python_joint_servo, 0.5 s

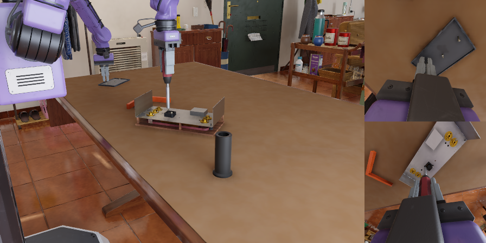R joints 160 -1 19 110 9 -60 41, 453 -128 945, 0 0 -100, -5 -100 0, 28. L joints 142 30 -26 97 0 -40 52, 429 531 790, 1 3 -100, 95 -30 0, 7. Torso joints 662. Base. Camera -7 -1072 1155, 45 82 -35, 88 -48 -2
right.servo_j([2.797, -0.018, 0.331, 1.919, 0.158, -1.047, 0.723])
right.gripper.move(0.028)
left.servo_j([2.476, 0.529, -0.455, 1.699, -0.004, -0.699, 0.915])
left.gripper.move(0.007)
torso.move(0.662)
base.move(0.000, 0.000, 0.000)

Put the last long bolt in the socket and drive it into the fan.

right.servo_j([2.797, -0.019, 0.331, 1.922, 0.158, -1.043, 0.722])
right.gripper.move(0.000)
left.servo_j([2.477, 0.529, -0.456, 1.699, -0.004, -0.699, 0.915])
left.gripper.move(0.008)
